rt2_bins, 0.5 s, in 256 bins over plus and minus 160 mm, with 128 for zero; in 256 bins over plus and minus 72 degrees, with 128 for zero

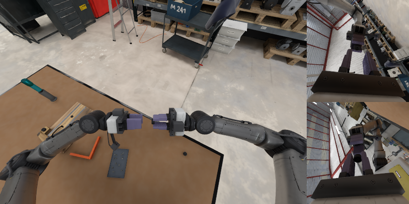R 358 -11 333, 1 100 0, -70 0 -71, 21. L 360 55 331, 0 -100 0, 71 -1 -71, 32. Base. Head 0 60. Camera 227 0 710, 50 0 -87, 0 -100 0

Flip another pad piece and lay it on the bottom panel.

0 128 128 128 128 128 128 214 128 126 128 128 128 128 169 128 128 128 128 128
